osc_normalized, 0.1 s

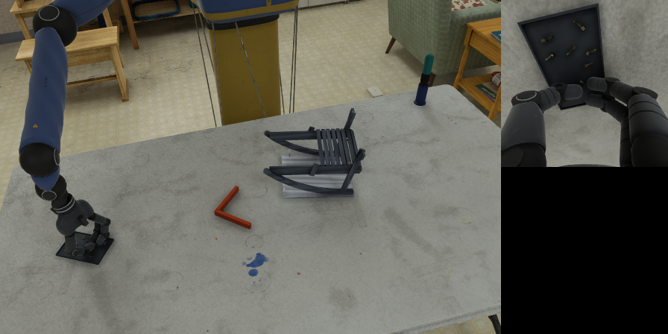R 816 -677 12, 0 14 -99, -73 68 10, 5, tips 0 -15 159, 15 13 160, -15 13 160. Base. Camera 1747 -315 1038, -74 11 -66, 21 98 -7

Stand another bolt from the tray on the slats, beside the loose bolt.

[-0.001, 0.004, -0.011, 0.000, 0.000, 0.000, 0.93, 0.000, 0.000, 0.000, 0.000, 0.000, 0.000, 0.000, 0.000, 0.000, 0.000, 0.000, 0.000]
